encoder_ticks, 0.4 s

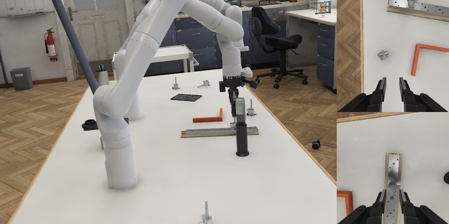R joints 38 43 2 82 -2 54 -41, 500 -5 103, 1 0 -100, -12 -99 0, 28. L joints -5 38 -12 86 -3 56 88, 573 257 144, -1 -17 -98, -100 1 0, 28. Camera 217 -1520 623, 1 95 -31, 99 -4 -10
2477,2539,2075,2982,2025,2666,1577,28,1986,2479,1907,3029,2017,2686,3047,28

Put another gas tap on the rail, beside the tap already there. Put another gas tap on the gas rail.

2469,2464,2081,2975,2026,2746,1571,28,2139,2540,1967,2925,2093,2725,2903,28
